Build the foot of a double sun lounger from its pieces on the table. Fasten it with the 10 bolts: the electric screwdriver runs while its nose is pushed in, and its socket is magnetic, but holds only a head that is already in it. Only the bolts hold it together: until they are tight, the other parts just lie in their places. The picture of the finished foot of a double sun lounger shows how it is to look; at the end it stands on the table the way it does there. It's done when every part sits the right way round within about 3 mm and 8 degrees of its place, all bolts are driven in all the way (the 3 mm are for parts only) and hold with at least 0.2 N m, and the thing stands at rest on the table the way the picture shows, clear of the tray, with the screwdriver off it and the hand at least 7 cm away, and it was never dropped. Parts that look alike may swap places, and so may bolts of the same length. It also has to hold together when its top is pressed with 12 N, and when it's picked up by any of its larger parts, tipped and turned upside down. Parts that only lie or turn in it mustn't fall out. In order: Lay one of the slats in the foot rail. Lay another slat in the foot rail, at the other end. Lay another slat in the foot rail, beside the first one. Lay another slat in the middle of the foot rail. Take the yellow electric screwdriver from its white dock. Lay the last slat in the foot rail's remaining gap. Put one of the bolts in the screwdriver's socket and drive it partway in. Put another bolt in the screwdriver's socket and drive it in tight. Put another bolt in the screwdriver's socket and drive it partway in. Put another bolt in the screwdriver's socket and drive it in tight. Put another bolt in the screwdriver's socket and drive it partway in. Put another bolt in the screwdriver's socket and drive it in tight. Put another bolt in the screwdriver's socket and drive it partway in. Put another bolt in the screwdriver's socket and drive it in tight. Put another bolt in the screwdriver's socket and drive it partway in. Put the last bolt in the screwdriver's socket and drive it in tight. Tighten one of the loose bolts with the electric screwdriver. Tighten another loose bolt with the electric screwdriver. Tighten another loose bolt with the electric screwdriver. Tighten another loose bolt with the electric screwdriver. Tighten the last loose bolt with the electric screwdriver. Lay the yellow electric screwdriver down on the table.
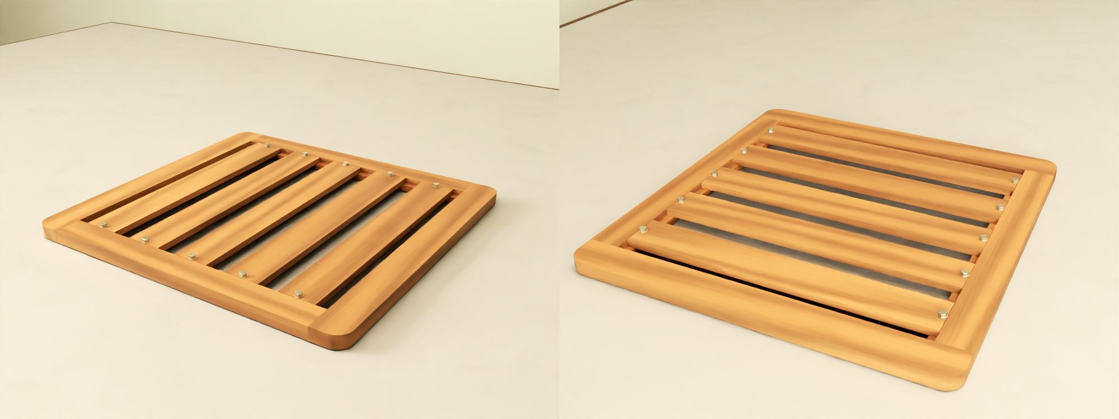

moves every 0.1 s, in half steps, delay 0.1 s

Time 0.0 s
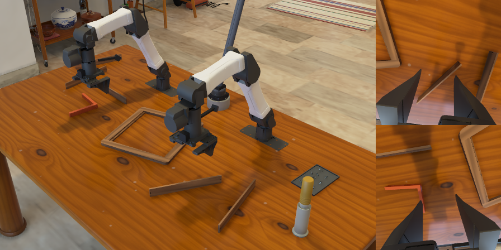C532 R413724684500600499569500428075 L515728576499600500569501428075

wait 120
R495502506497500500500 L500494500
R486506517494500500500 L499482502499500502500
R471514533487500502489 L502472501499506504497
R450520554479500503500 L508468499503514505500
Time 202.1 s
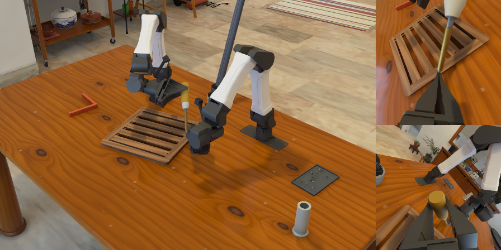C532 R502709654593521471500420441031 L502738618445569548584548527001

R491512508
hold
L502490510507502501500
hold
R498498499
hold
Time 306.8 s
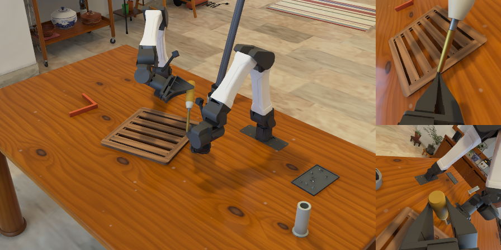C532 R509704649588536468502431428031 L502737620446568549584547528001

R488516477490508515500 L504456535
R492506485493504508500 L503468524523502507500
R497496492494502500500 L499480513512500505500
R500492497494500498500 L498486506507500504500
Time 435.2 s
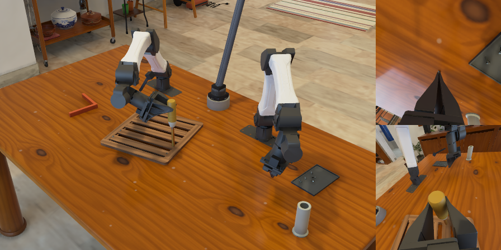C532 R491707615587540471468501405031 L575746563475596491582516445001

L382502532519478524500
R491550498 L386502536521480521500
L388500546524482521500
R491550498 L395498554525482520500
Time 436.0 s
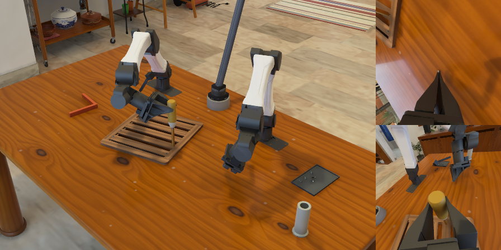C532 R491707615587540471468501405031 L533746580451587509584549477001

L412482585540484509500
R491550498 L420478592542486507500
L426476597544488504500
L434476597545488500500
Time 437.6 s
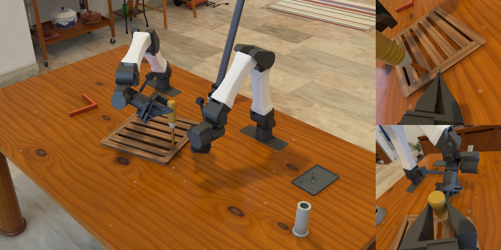C532 R491708615587540471468501405031 L503737619445568549583548528001

hold
hold
R490552499
hold
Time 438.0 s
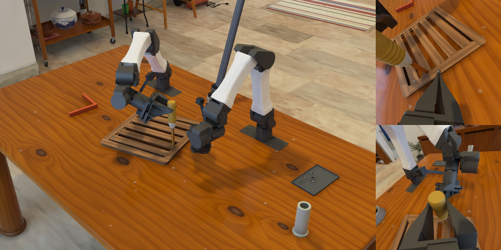C532 R491708615587540471468501405031 L503737619445568549583548528001

R490552499
R490548499
R491538498511504518500
R494528498508504512500
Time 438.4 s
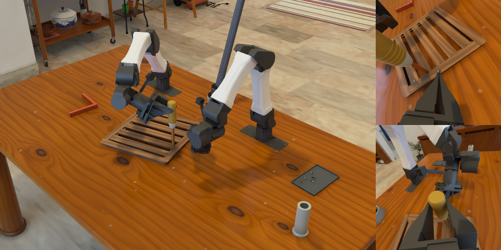C532 R491708615587540471468501405031 L503737619445568549583548528001

R497516497506502508500
R497504497503502503500
R498498499502500501500
R500494500500500500500
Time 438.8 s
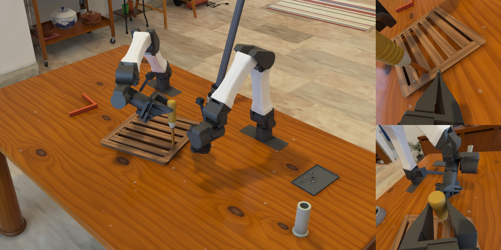C532 R491707615587539471468501405031 L503737619445568549583548528001

R498494499498500499500
R500494500
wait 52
R502496501
R502496507493500499500
R502496515484498500500
R503500530475498502500
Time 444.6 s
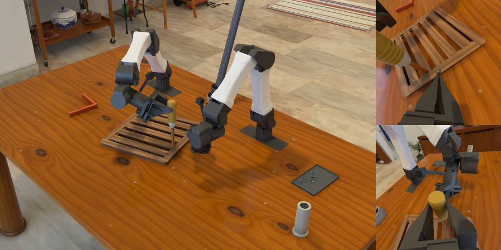C532 R491706616587538470468499405031 L503737619445568549583548528001

R507504541466498502500
R509508550461498506500
R509510553458498506500
R511510555458498506500
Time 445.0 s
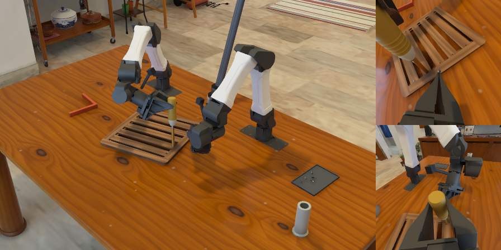C532 R492707624587534463468481407031 L503737619445568549583548528001

R511508552461496506500
R510504543466496505500
R508496533472496502500
R506484527
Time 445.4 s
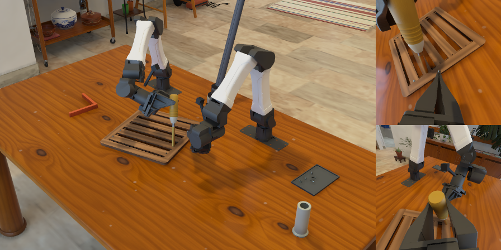C532 R494709632586529457469462413031 L503737619445568549583548528001

R505470518489494498500
R508450512493494499500
R514434505497494500500
R524412500500494503500
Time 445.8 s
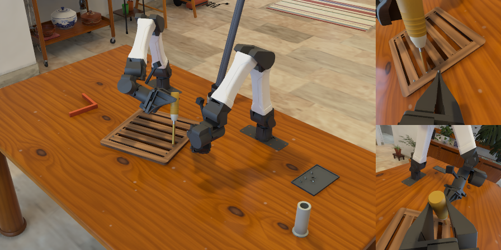C532 R494705635586529457471458414031 L503737619445568549583548528001

R540404497505492507500
R561406503508488512500
R576422510511484515500
R578446517510484516500
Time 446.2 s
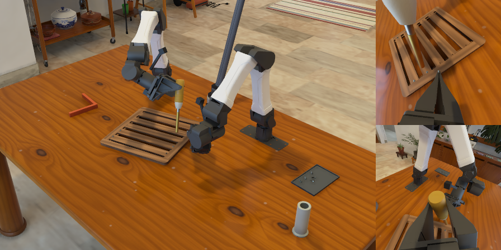C532 R503691634585538463477463410031 L503737619445568549583548528001

R566476515508486512500
R547504501503490508500
R525518490500494503500
R510518485
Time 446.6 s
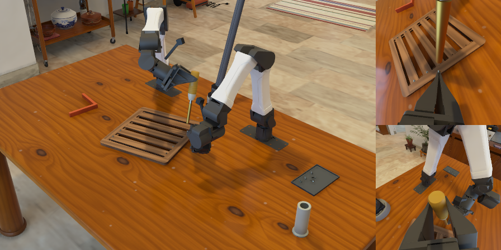C532 R513688636583547471486467407031 L503737619445568549583548528001

R504508490
R501500493
R503494497
hold
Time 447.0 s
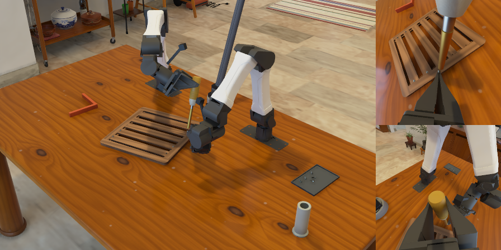C532 R514692634583549472487468406031 L503737619445568549583548528001

hold
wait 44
R502492494
R502494489
R503496487 L499496502
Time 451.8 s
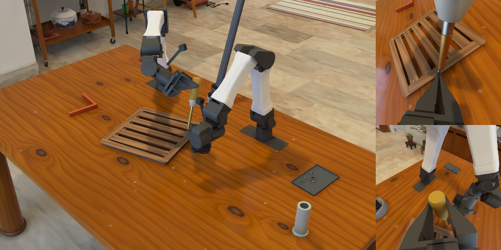C532 R513693633583549472487469406031 L503737619445568549583548528001

R502494489493500496500
R499496492493500499500 L499492504504500501500
R498498496 L496490507506500502500
R496502499497500500500 L496488507507500504500
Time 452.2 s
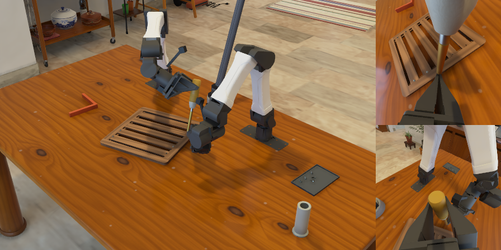C532 R513694632582549471487468406031 L503737620445568549584548528001

R496504502499502502500 L498486509
R497508503502502501500 L498484509510500504500
R496512510500500503500
R493518529486494501500 L498482509
